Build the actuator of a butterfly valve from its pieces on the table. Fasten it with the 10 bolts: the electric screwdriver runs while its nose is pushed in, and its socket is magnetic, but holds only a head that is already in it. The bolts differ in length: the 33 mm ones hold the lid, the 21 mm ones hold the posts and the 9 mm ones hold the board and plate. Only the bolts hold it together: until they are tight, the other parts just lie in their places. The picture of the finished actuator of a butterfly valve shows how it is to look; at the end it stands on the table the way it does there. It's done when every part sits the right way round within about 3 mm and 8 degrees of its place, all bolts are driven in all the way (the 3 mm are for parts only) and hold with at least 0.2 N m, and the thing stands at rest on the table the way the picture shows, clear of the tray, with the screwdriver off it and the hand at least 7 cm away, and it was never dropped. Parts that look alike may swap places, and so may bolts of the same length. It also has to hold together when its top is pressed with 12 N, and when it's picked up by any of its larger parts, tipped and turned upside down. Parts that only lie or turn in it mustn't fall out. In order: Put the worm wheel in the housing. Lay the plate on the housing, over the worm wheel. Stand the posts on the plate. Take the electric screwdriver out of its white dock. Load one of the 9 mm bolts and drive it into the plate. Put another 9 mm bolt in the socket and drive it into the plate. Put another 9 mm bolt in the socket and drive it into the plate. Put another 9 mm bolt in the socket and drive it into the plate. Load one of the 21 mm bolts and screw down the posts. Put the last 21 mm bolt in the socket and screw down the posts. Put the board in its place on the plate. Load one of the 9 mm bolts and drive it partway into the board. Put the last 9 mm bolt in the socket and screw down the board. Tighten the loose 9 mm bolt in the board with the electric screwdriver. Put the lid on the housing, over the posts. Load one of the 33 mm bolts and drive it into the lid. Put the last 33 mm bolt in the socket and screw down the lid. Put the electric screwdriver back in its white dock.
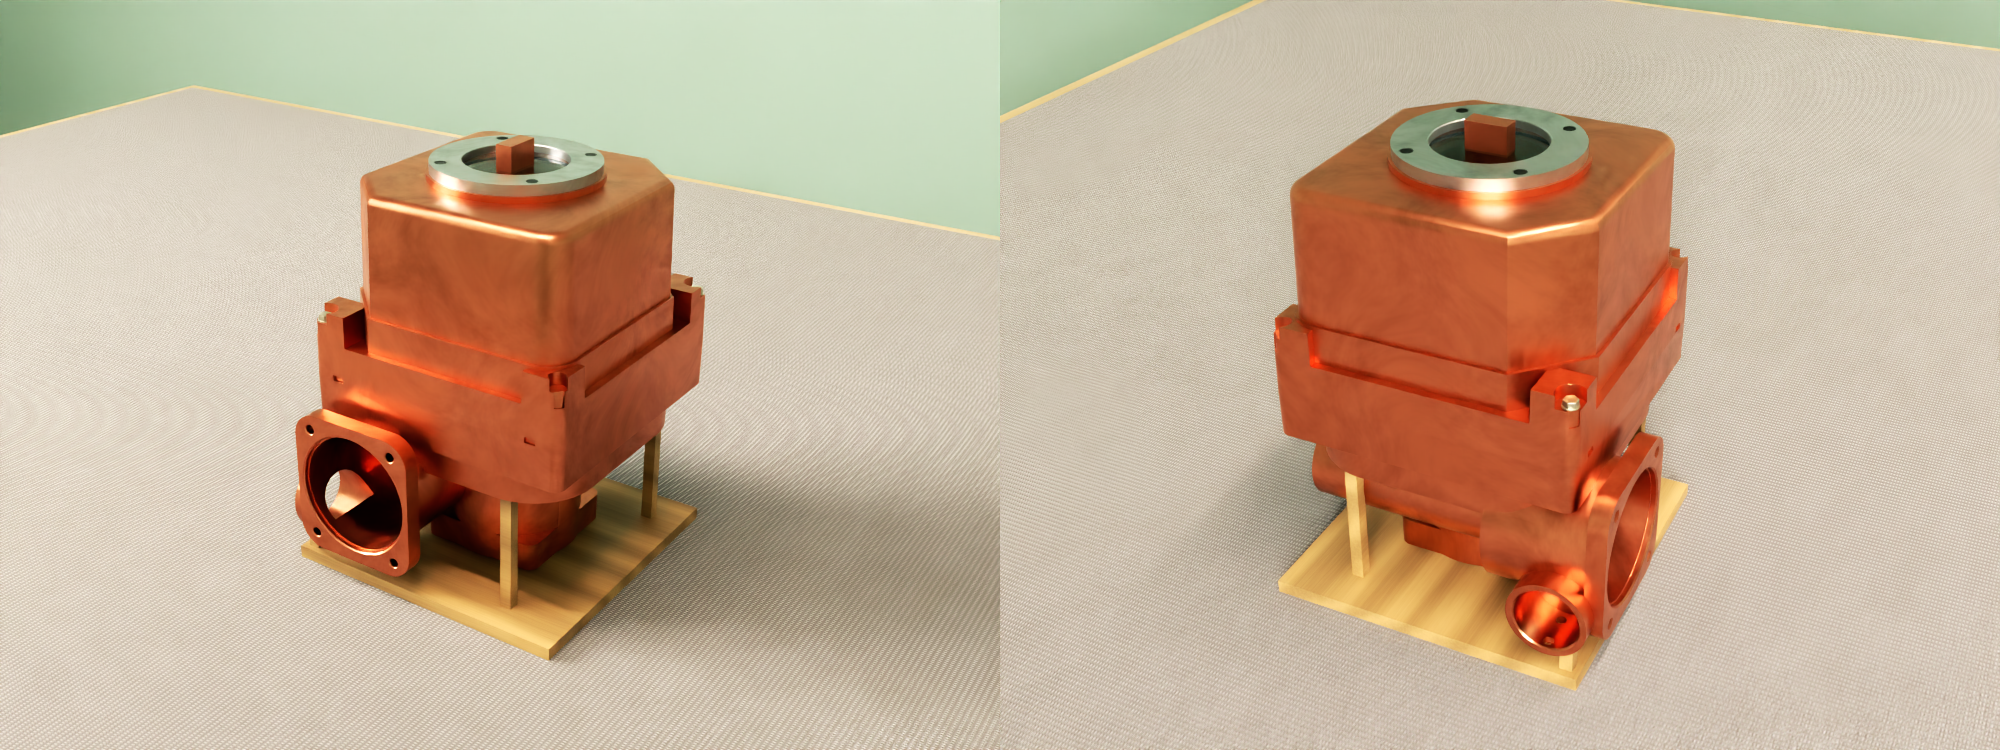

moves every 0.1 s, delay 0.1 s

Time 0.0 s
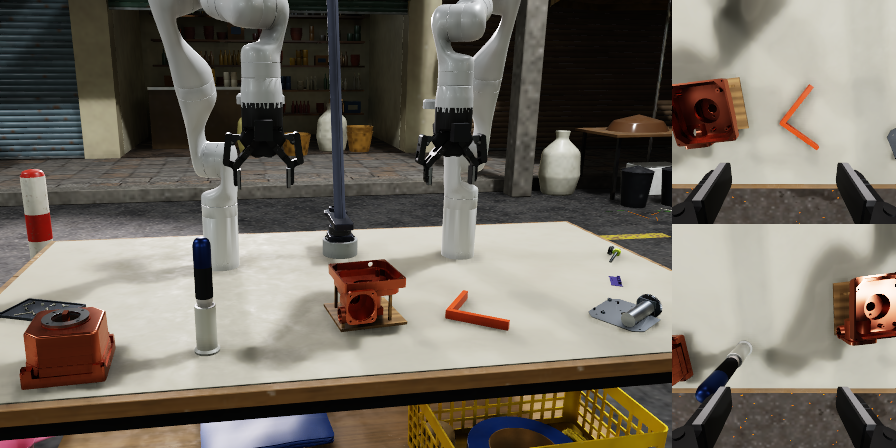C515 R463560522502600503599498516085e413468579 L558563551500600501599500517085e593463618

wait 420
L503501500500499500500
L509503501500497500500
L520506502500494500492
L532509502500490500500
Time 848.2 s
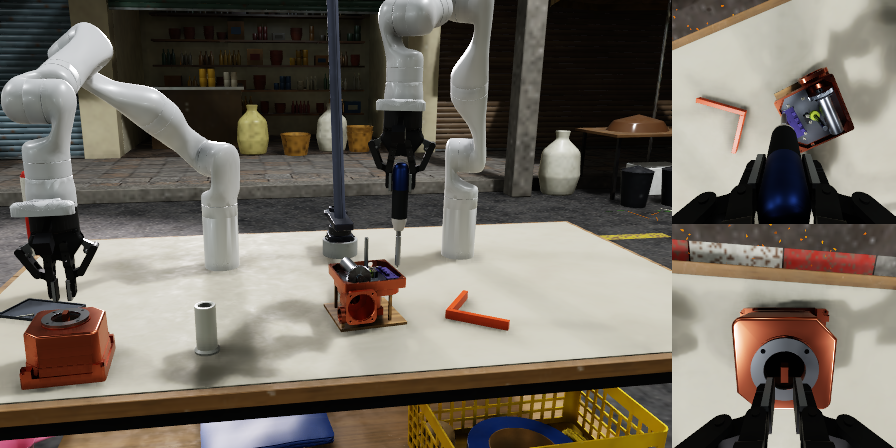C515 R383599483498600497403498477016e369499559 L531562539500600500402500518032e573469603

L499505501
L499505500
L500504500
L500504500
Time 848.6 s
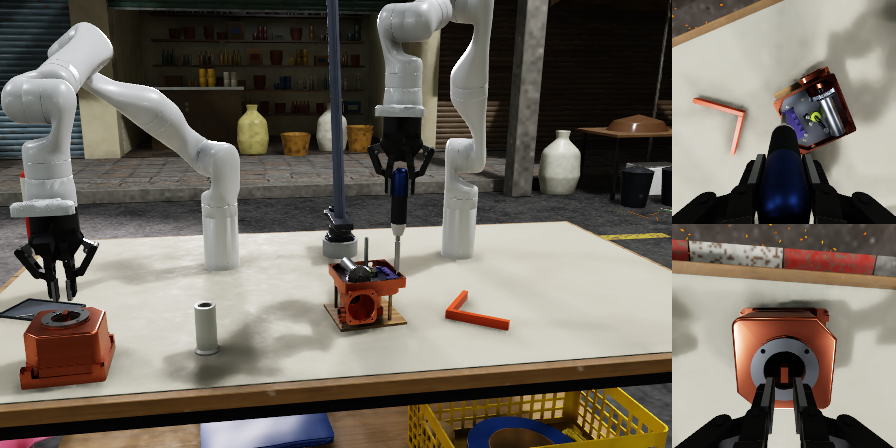C515 R383599483498600497403498477016e369499559 L531565540500600500402500518032e573469603

L500505500
L500505500
L501505500
L500503500
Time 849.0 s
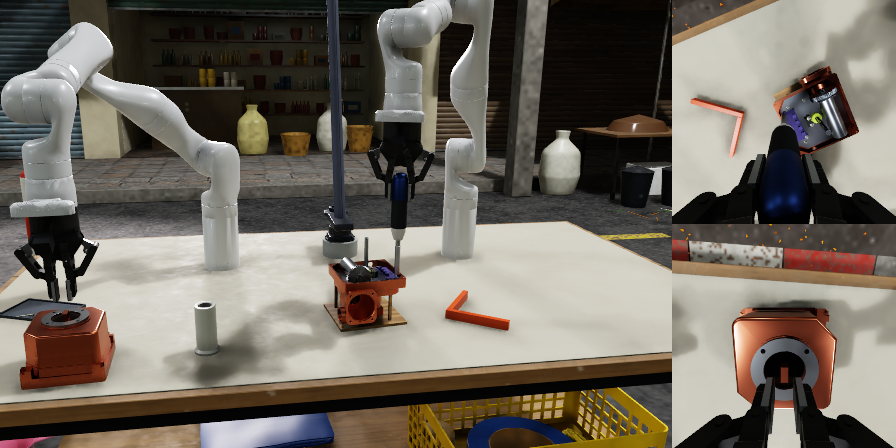C515 R383599483498600497403498477016e369499559 L531567540500600500402500518032e573469603

L500499500
hold
hold
hold
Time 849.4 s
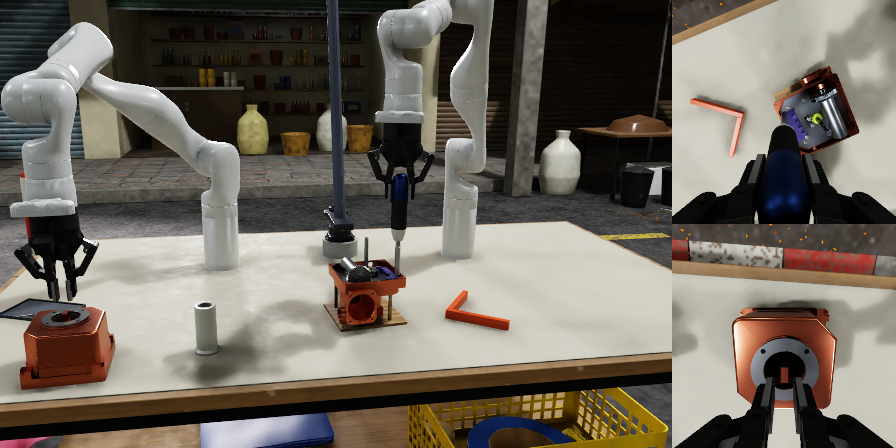C515 R383599483498600497403498477016e369499559 L531567540500600500402500518032e573469603

hold
hold
hold
hold
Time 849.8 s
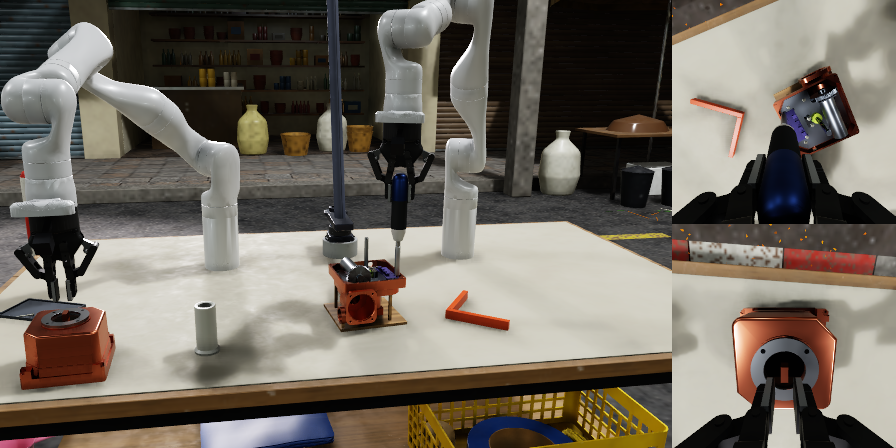C515 R383599483498600497403498477016e369499559 L531567540500600500402500518032e573469603

hold
hold
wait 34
L499499499
L498498498
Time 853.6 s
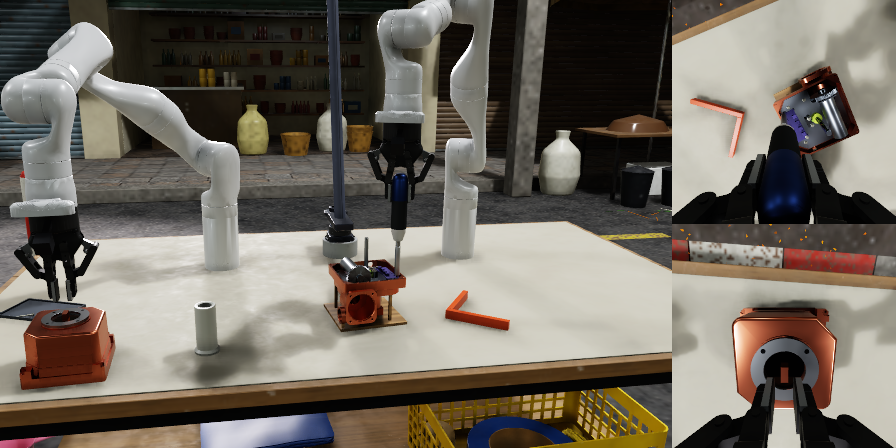C515 R383599483498600497403498477016e369499559 L531567540500600500402500518032e573469603

hold
L500500499
L500501500
hold
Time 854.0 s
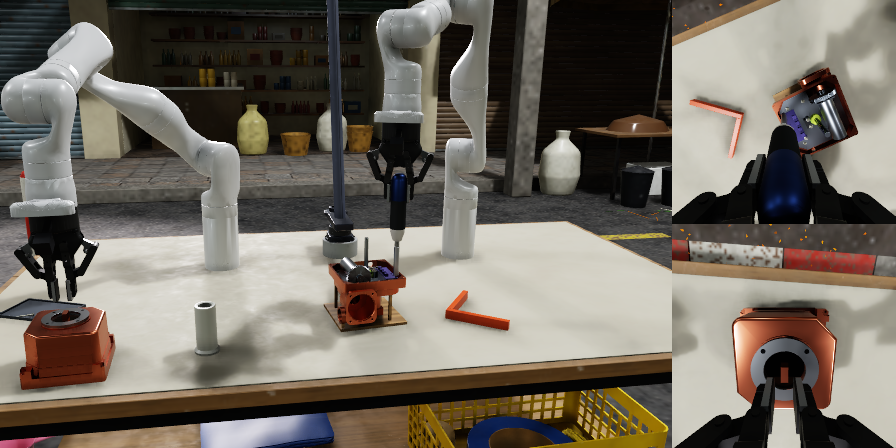C515 R383599483498600497403498477016e369499559 L530567539500600500402500518032e573470602

hold
hold
hold
hold
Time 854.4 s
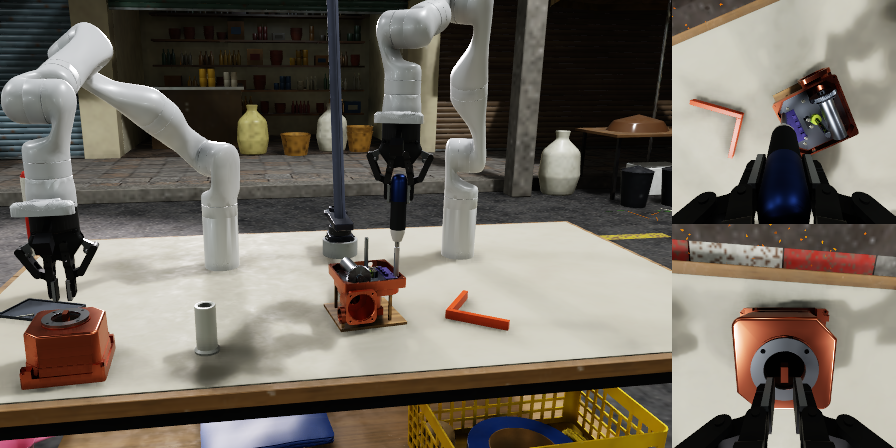C515 R383599483498600497403498477016e369499559 L530567539500600500402500518032e573470602

hold
hold
hold
hold
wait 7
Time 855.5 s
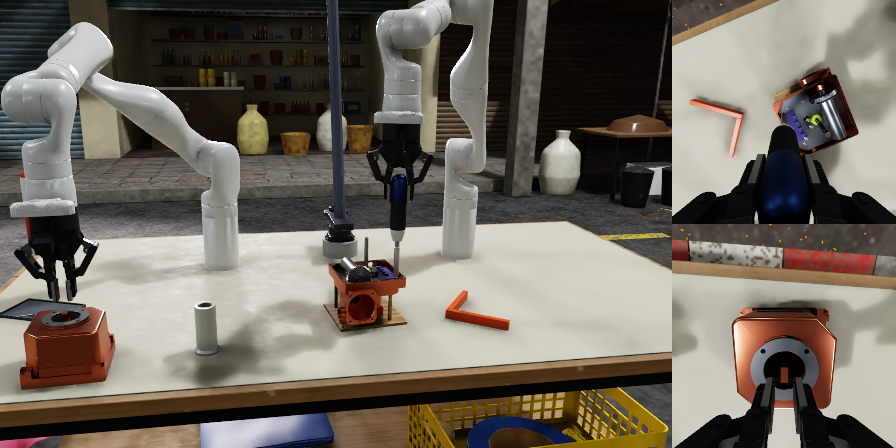C515 R383599483498600497403498477016e369499559 L530567539500600500402500518032e573470602

hold
hold
hold
hold
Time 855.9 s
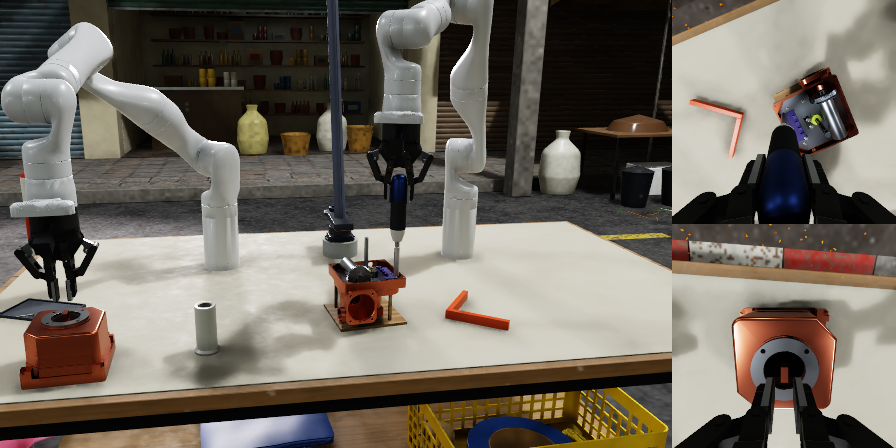C515 R383599483498600497403498477016e369499559 L530567539500600500402500518032e573470602

hold
hold
hold
hold
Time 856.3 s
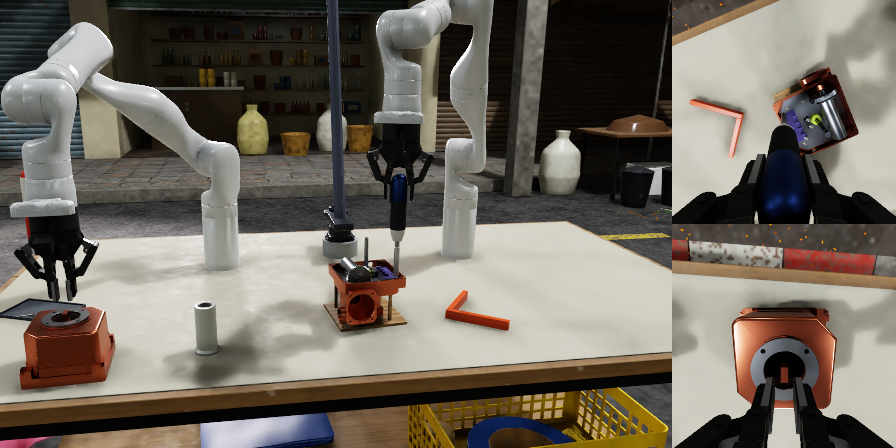C515 R383599483498600497403498477016e369499559 L530567539500600500402500518032e573470602

hold
hold
hold
hold
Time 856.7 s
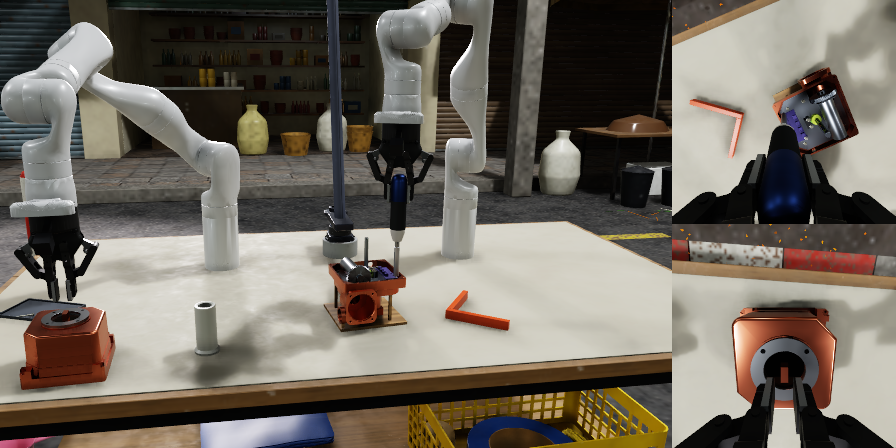C515 R383599483498600497403498477016e369499559 L530567539500600500402500518032e573470602

hold
hold
hold
hold
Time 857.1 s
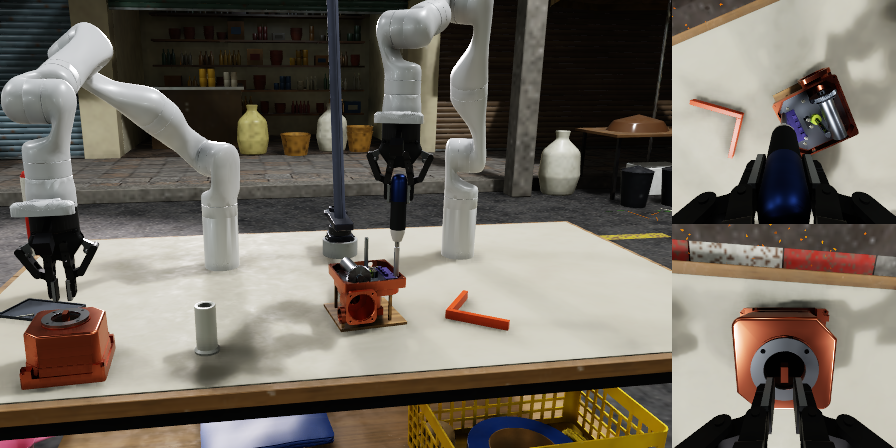C515 R383599483498600497403498477016e369499559 L530567539500600500402500518032e573470602

hold
hold
L500501500
L500503501
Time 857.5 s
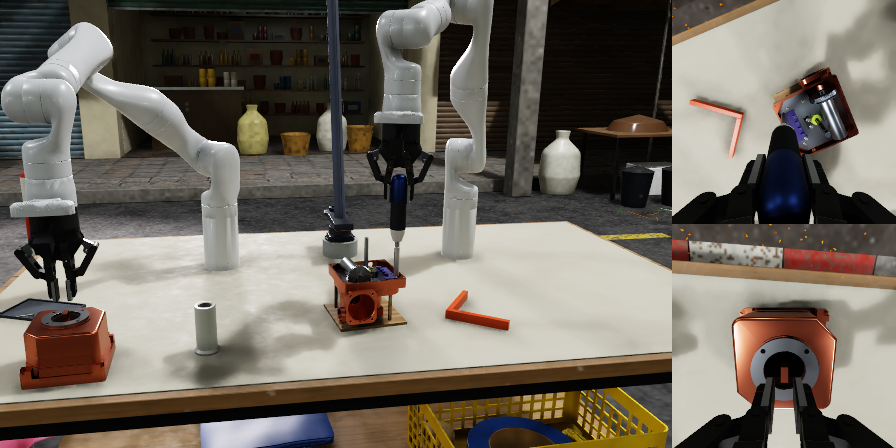C515 R383599483498600497403498477016e369499559 L530567539500600500402500518032e573470602

L500505501
L500506501
L500505500
L500505500
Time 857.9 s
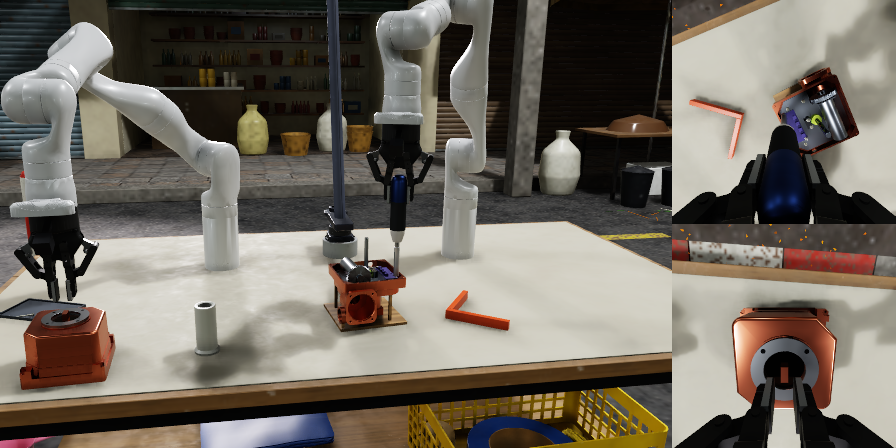C515 R383599483498600497403498477016e369499559 L530568539500600499402500518032e573470602

hold
hold
L500504500500500500500
hold
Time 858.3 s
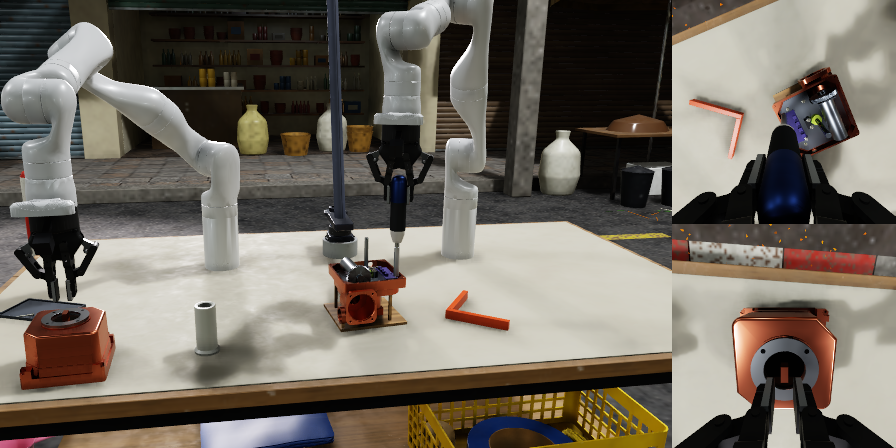C515 R383599483498600497403498477016e369499559 L530568539500600500402500518032e572470602

L501504501
L501505501
hold
L500504500
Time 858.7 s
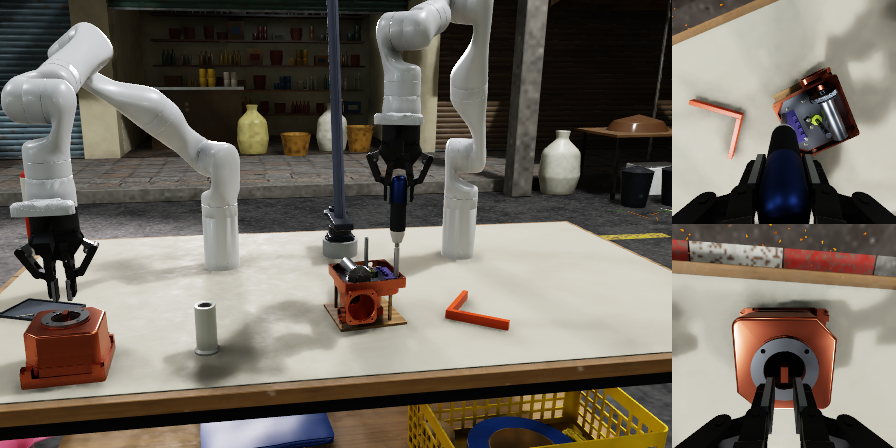C515 R383599483498600497403498477016e369499559 L530568539500600499402500518032e573470602

hold
L500505500
hold
hold
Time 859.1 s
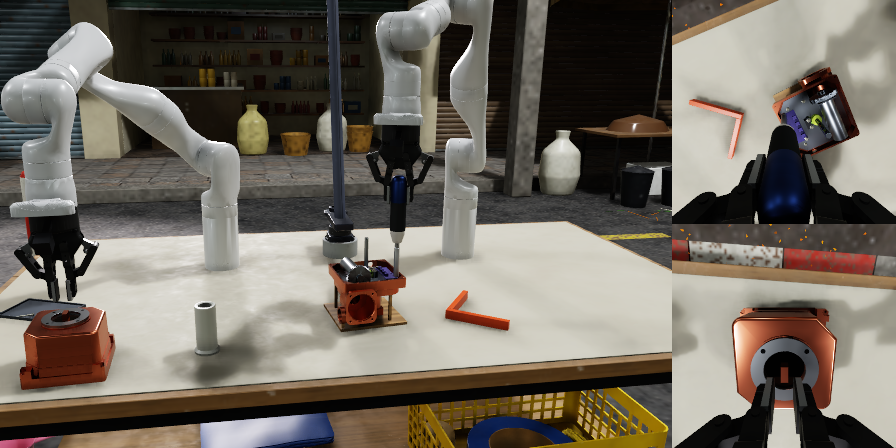C515 R383599483498600497403498477016e369499559 L530568539500600499402500518032e572470602

L500505500
hold
hold
hold
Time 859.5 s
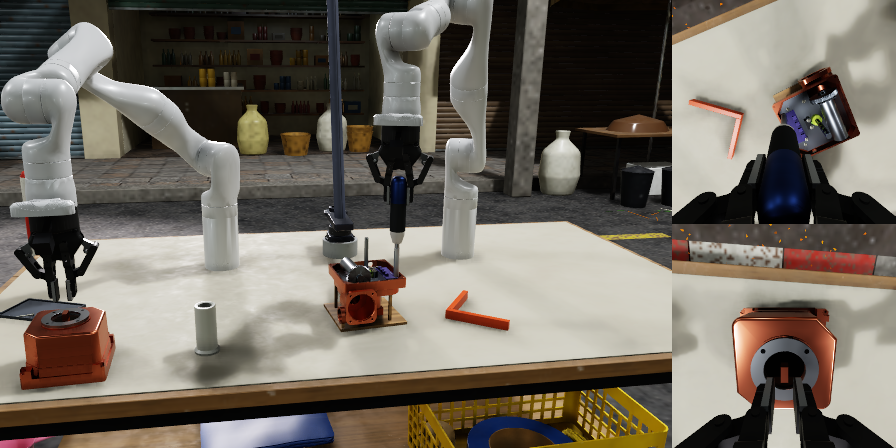C515 R383599483498600497403498477016e369499559 L530568539500600500402500518032e572470602

L501504501
hold
hold
hold
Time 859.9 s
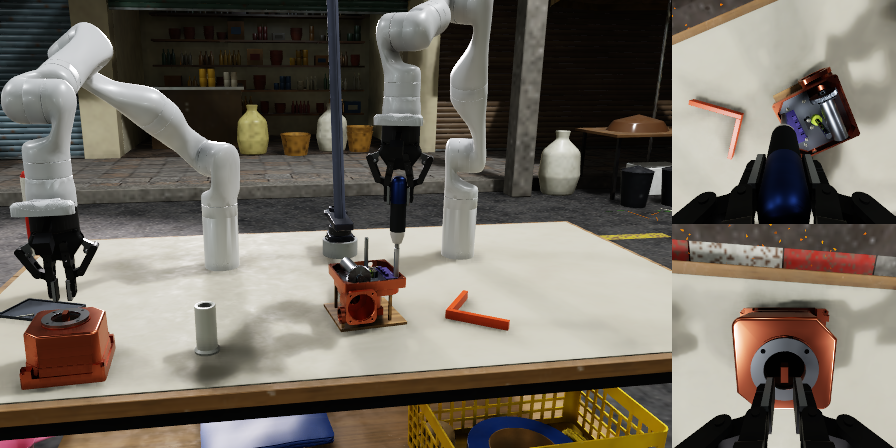C515 R383599483498600497403498477016e369499559 L530568539500600499402500518032e573470602

hold
hold
hold
L500505500
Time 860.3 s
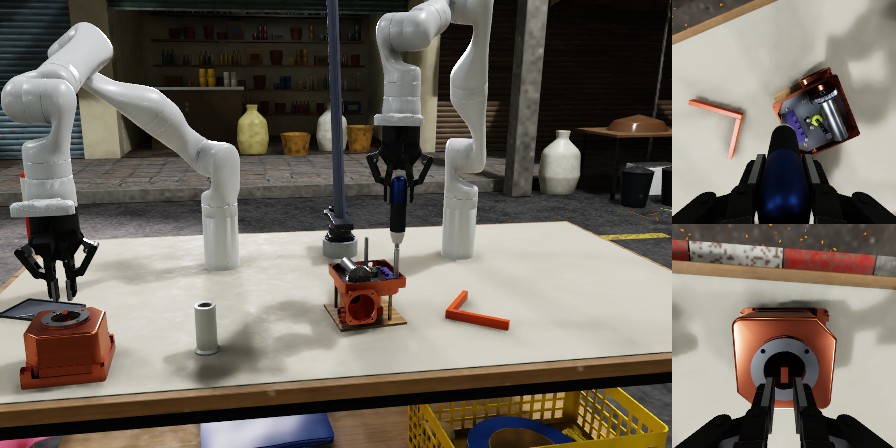C515 R383599483498600497403498477016e369499559 L530568539500600499402500518032e572470602

hold
hold
hold
hold
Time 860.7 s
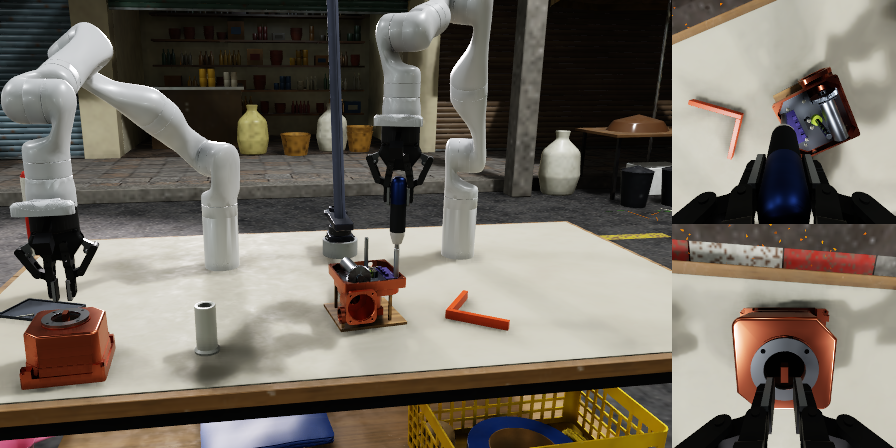C515 R383599483498600497403498477016e369499559 L530569539500600500402500518032e572470602

hold
hold
hold
hold
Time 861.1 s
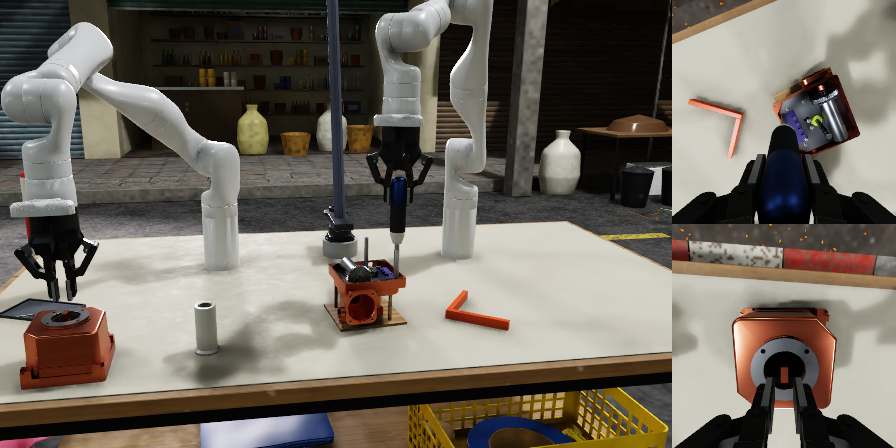C515 R383599483498600497403498477016e369499559 L530569539500600500401500517032e572470602

hold
hold
hold
L500505500
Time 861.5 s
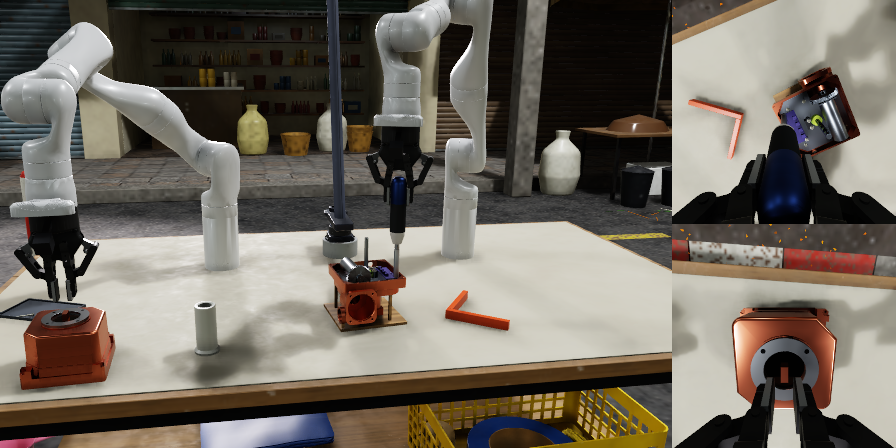C515 R383599483498600497403498477016e369499559 L530569539500600500402500518032e572470602

hold
hold
hold
L501504501
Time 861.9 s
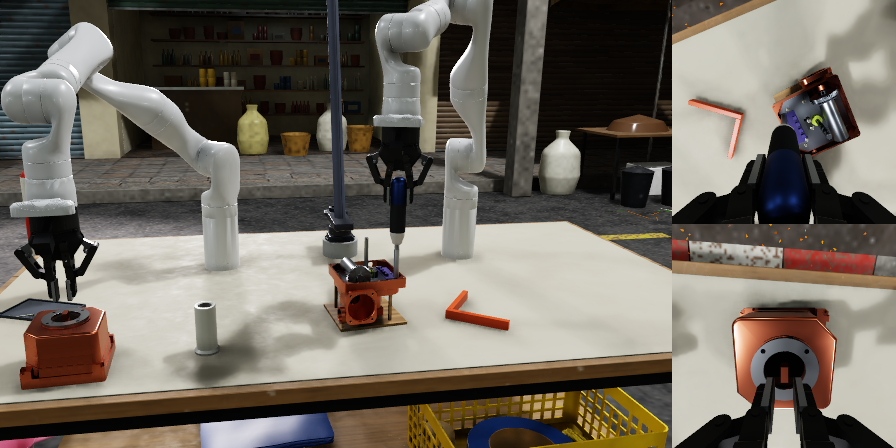C515 R383599483498600497403498477016e369499559 L530569539500600500402500518032e572470602

hold
hold
hold
hold
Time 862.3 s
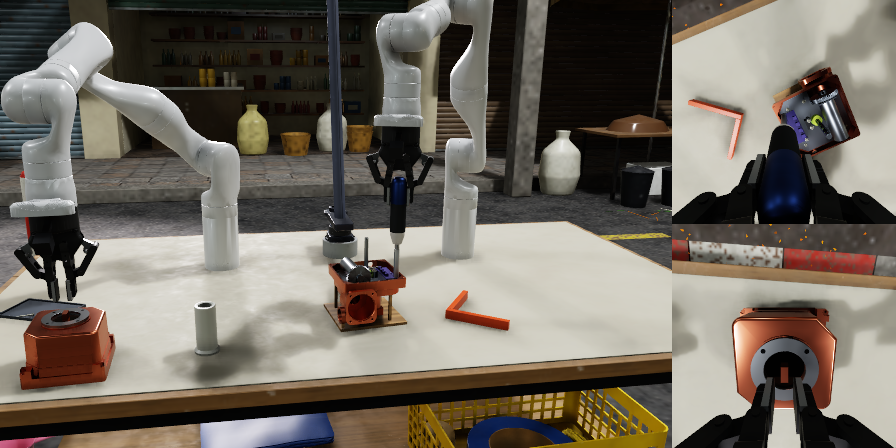C515 R383599483498600497403498477016e369499559 L530569539500600499402500518032e572470602

hold
hold
hold
hold
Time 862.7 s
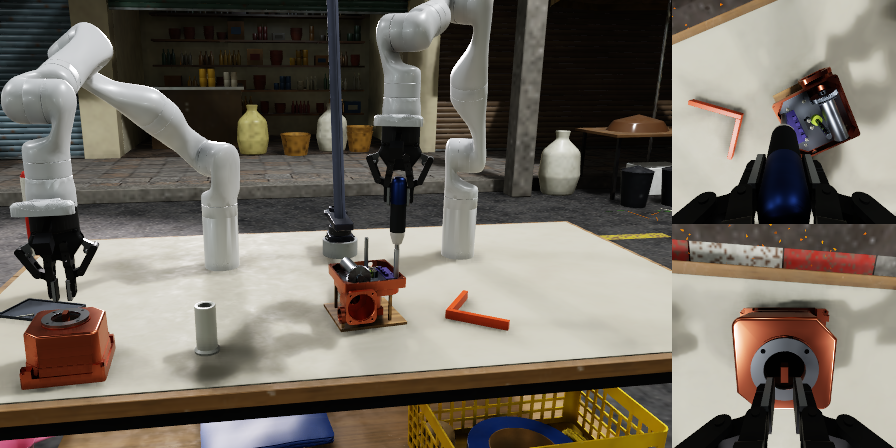C515 R383599483498600497403498477016e369499559 L530569539500600499402500518032e572470602

hold
hold
hold
L500503500
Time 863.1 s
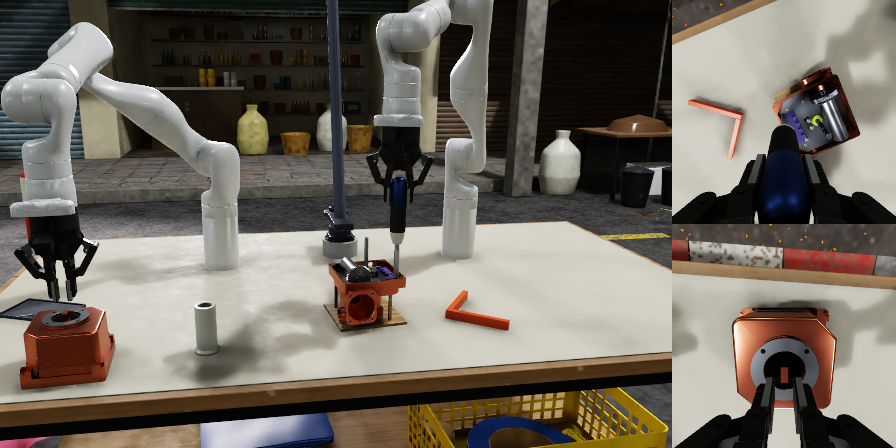C515 R383599483498600497403498477016e369499559 L530569539500600499402500518032e572470602

L500499500
L500494501
L498488505
L494481510
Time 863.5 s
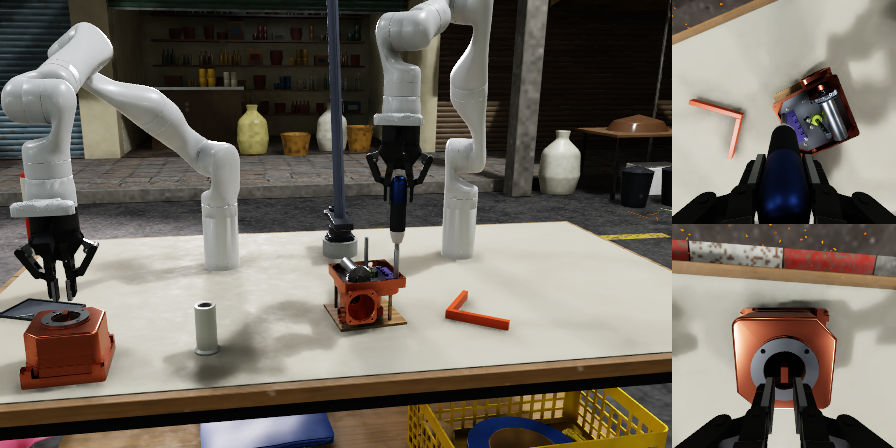C515 R383599483498600497403498477016e369499559 L530568540500600499402500518032e573469603

L487486518
L484495525
L482499529
L484498526
